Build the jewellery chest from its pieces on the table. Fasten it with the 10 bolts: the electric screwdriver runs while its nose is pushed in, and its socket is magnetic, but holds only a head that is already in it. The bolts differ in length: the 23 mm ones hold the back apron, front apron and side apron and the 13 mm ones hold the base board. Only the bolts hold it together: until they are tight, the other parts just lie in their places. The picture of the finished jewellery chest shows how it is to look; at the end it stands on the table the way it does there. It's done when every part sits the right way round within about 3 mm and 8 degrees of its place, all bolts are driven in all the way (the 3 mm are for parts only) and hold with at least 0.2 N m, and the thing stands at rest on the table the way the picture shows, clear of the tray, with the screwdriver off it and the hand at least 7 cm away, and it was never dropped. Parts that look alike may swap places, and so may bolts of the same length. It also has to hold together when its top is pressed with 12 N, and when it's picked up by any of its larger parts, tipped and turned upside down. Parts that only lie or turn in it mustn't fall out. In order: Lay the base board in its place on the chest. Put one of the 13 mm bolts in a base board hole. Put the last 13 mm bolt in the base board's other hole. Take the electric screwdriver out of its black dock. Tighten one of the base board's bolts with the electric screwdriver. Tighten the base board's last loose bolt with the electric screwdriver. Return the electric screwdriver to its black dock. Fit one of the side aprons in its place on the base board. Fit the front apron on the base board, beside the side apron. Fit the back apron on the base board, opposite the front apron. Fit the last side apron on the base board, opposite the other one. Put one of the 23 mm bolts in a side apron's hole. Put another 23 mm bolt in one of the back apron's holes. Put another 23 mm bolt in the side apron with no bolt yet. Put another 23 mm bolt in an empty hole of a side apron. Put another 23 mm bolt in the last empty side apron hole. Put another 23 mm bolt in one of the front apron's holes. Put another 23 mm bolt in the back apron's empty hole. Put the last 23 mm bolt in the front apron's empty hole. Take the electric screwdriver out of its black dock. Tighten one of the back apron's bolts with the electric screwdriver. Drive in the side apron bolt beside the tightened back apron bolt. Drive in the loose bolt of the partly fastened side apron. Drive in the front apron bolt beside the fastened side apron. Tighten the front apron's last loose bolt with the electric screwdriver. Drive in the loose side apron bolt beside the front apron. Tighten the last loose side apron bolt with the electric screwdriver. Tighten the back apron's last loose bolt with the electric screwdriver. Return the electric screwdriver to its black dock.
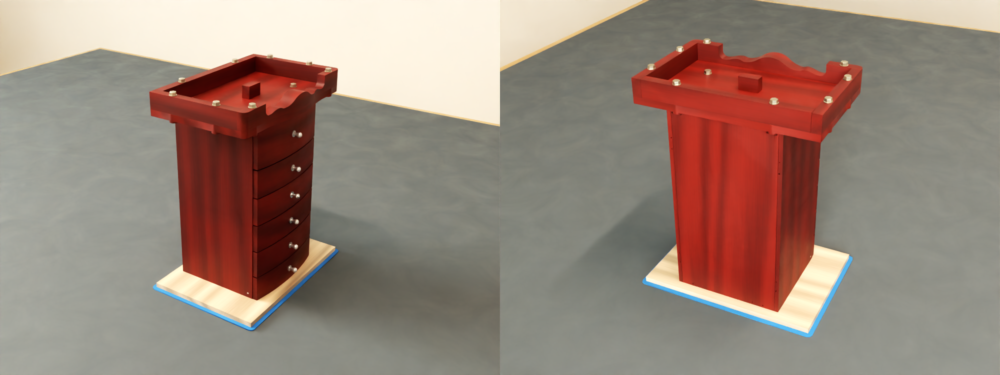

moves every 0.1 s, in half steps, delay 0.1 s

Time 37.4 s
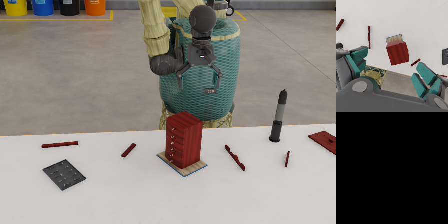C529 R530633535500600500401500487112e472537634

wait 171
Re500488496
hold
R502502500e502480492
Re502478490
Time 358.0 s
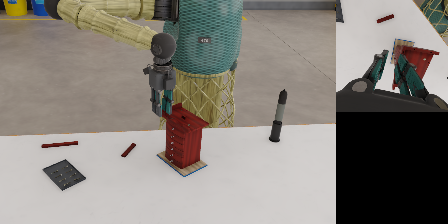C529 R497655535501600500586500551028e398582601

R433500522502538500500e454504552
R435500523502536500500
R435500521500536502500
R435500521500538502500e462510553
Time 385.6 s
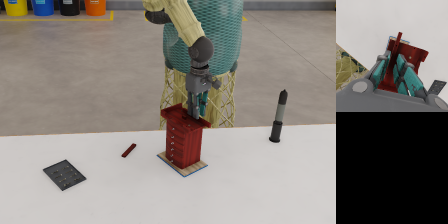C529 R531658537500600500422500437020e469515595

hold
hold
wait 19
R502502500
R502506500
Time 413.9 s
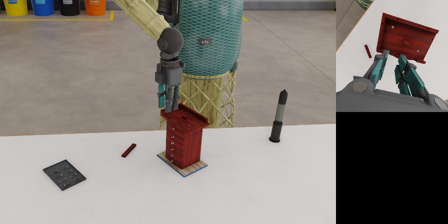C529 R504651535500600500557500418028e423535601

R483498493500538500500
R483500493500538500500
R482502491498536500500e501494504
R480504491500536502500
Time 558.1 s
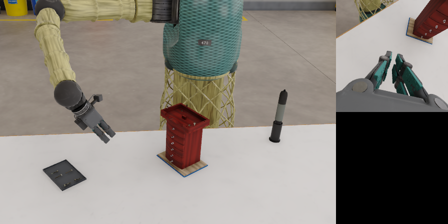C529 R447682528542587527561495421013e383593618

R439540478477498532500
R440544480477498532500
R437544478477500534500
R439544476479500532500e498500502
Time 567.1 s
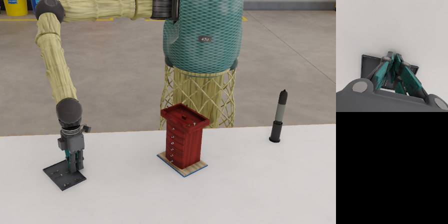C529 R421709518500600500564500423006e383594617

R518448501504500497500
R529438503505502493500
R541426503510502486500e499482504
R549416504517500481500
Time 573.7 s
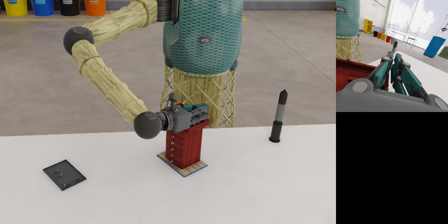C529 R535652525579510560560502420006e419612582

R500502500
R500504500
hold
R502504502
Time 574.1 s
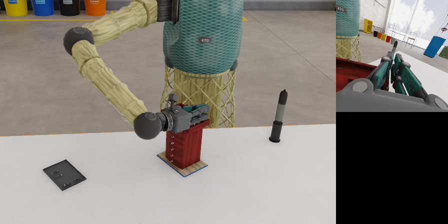C529 R535653525579509560560502420006e419613582

R502506500
R500510500
R500510500
R500508502
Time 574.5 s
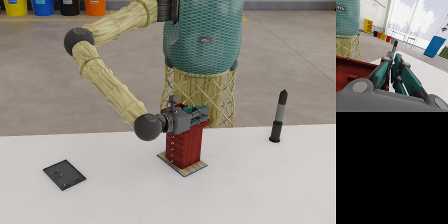C529 R535654525579510560560502420006e419613582

R502508502
R502508500
hold
R500500500
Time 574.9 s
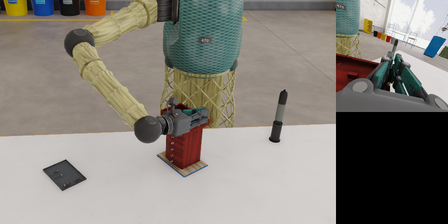C529 R535657525579510560560502420006e419614582

hold
hold
hold
R500498500500500500514
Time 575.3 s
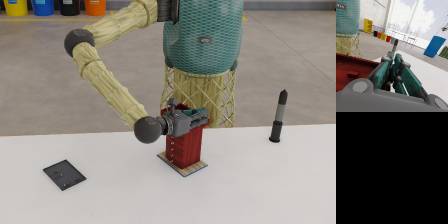C529 R535657525579510560560502420006e419614582

R500498500500500500507
hold
hold
hold
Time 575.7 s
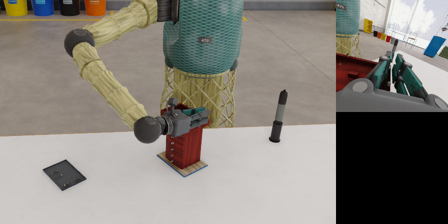C529 R534656525579510560560502420014e419614582

hold
hold
hold
hold
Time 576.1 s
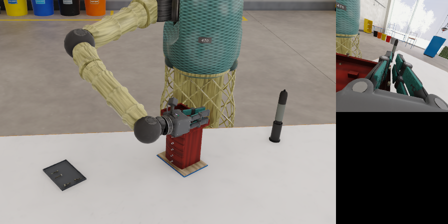C529 R534656525579510560560502420013e419614582

hold
hold
hold
hold
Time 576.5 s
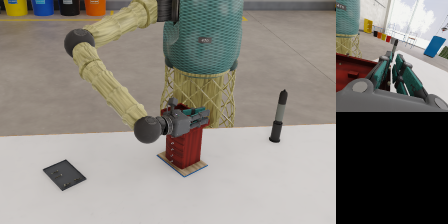C529 R535656525579510560560502420013e419614582

hold
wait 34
R495492497
R488480492
R474472488498500502500
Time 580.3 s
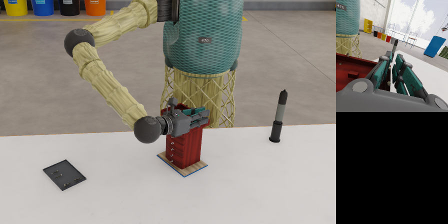C529 R534656525579510560560502420013e419614582

R460472489497500505500
R437478488493500509500
R417488490488498514500
R403498490483498521500
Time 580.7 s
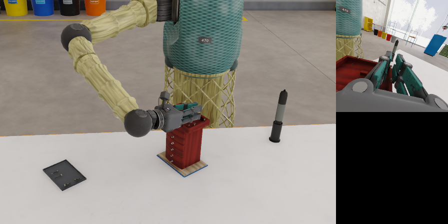C529 R525650522579514560560502420013e415609584

R397500491480496526500
R397502491478496528500e463456531
R399502493478496528500
R399504491478496528500
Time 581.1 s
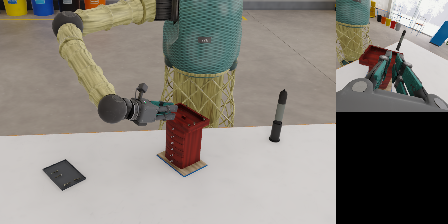C529 R503650520574535557561501421013e407599590

R399504491478496528500
R399502491478496528500
R397502491476496528500e471466533
R397508491476496528500
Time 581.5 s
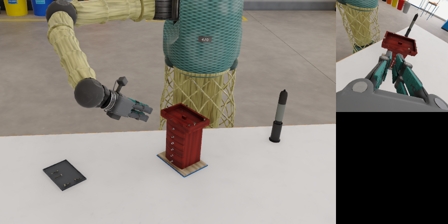C529 R481651518564557551562501422013e400590597

R397516491478496528500
R401524491476496528500
R405538492476496528500e475490531
R412548493476496528500
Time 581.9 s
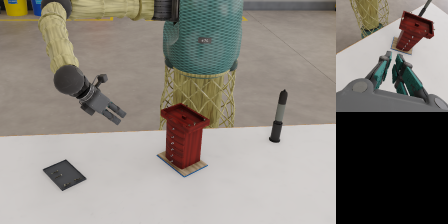C529 R459655516549577541564500423013e394585604

R415560492476496528500
R419566491476496528500
R426572492476496528500e480508524
R434578493476496526500
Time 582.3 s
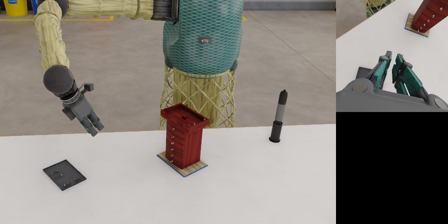C529 R440667515532590528565500424013e389584610

R436584495476498526500
R440588494474498527500
R442588494474496527500e485520519
R449582497479496522500
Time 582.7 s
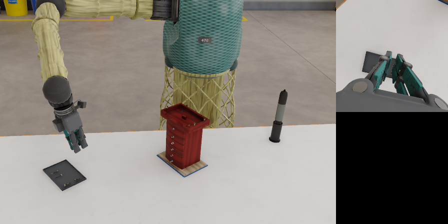C529 R425684513514598512567500426013e386587615

R457576497485498517500
R467564497490500510500
R477552498493500505500e498522498
R488538500
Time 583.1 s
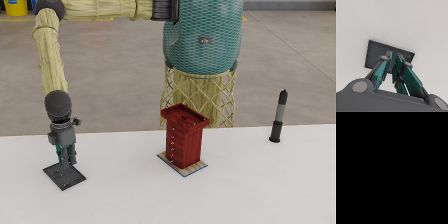C529 R415700512502600501568500427013e384591616

R496530501
R502518500
R502506500
hold
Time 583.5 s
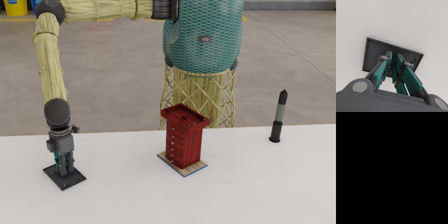C529 R413707512500600500568500427013e385594615

hold
hold
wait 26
R502500502
R502502502500500502500
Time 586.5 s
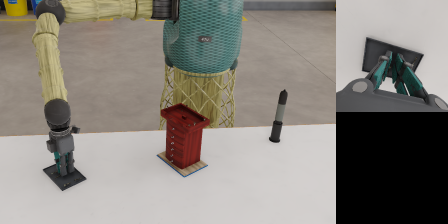C529 R413707512500600500568499427013e385594615

R502502500
R502502500
R500504500
R500504500
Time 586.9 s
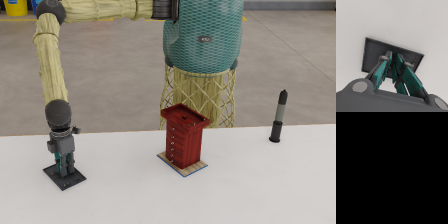C529 R414708512500600500568500427013e385594615

R502504500
R502504502
R500504502
R500502500
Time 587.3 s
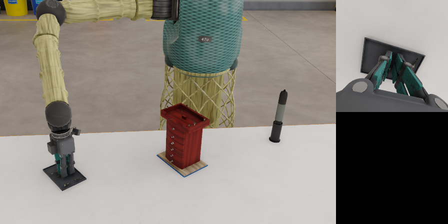C529 R414709512500600500568500427013e385595614

R500504500
R500498500
hold
hold
hold
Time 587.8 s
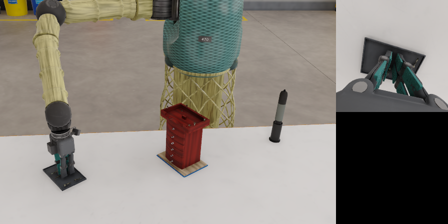C529 R413709512500600500568500427013e385595614

hold
hold
R502500500500500500487
hold
hold
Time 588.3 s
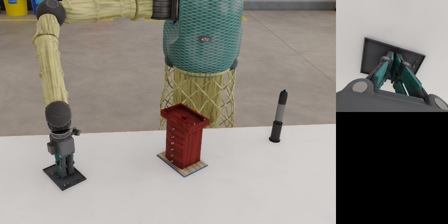C529 R413709512500600500568500427007e385595614

hold
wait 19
R502488502
R507474503
R513454506502500498500
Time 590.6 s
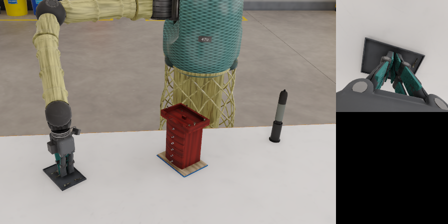C529 R414708512500600500568500427006e385594614

R524438510505500495500
R535422514512500488500e494478511
R544412519519500481500
R546406522524500476500
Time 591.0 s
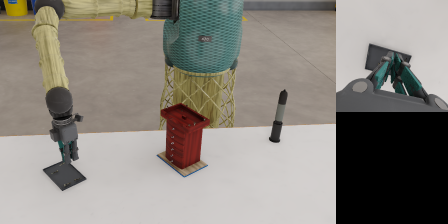C529 R419694515506600505568500427006e384590617

R550404522528500473500e505486495
R552402521529500471500
R553408523529500471500
R557408527528500471500
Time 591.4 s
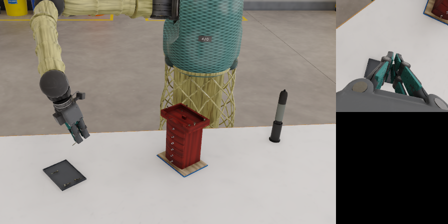C529 R430674519525594524568500426006e384586617

R564412530528500471500e509494490
R570422531527500471500
R579432533529500471500
R585442534528500471500
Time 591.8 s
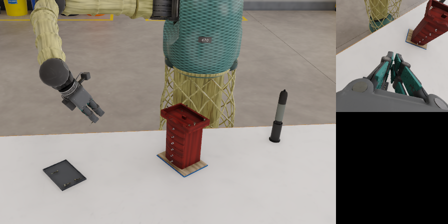C529 R444656526543581540567501426006e386583616

R592454539528502471500
R598468542527502469500e506524487
R603482543527500469500
R601494544527500469500
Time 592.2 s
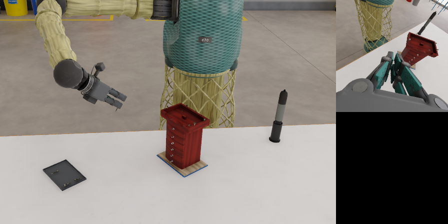C529 R463647534558561554567501426006e387585613

R603496543528502471500
R603496543528502471500
R601496544527502469500e511544482
R598498542528502471500
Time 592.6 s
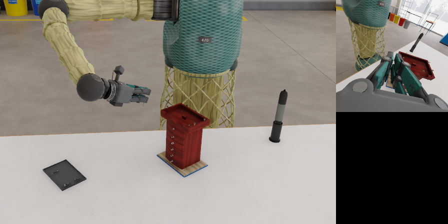C529 R485646544569536563567501426006e390591609

R598498542526502471500
R592498539519502479500
R579506533512502486500
R557512525507502493500
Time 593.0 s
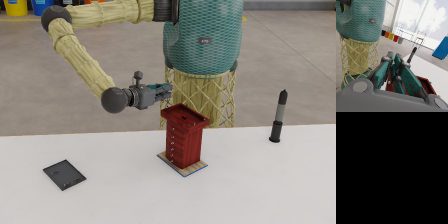C529 R505646552573513567567501426006e393599604

R535520514
R515520506
R505516503
R502510502
